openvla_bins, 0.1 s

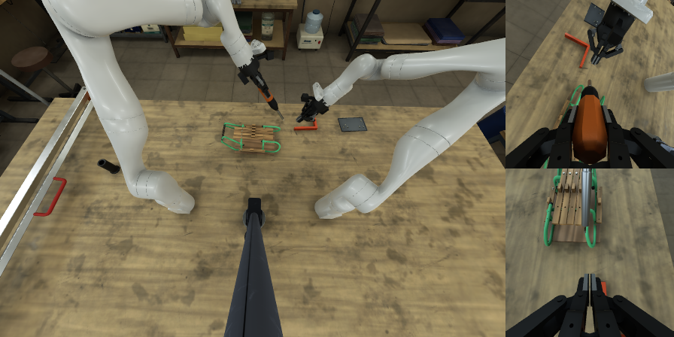R 241 -251 842, -53 36 77, 2 -90 43, 2. L 50 -325 707, 53 44 72, 32 69 -65, 33. Camera 803, 0 -41 -91

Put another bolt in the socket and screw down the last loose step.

116 125 124 123 123 126 18 117 125 128 132 118 146 69
